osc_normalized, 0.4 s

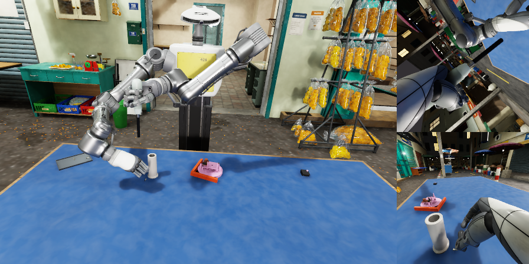R 629 -192 73, -46 38 -80, 52 85 10, 0, tips 18 39 122, 19 63 124, 7 47 80, -11 44 71. L 727 -184 399, 99 -9 -5, 10 99 14, 0, tips 19 -51 132, 17 -66 134, 7 -41 78, -9 -36 72. Base. Camera 1391 39 628, -90 -1 -43, -3 100 5

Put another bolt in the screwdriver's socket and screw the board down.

[-0.045, -0.006, -0.129, -0.286, -0.259, 0.216, 1.00, 0.000, 0.000, 0.000, 0.000, 0.000, 0.000, 0.000, 0.000, 0.000, 0.000, 0.000, 0.000, 0.000, 0.000, 0.000, 0.000, 0.000, 0.000, 1.00, 0.000, 0.000, 0.000, 0.000, 0.000, 0.000, 0.000, 0.000, 0.000, 0.000, 0.000, 0.000, 0.000, 0.000, 0.000]
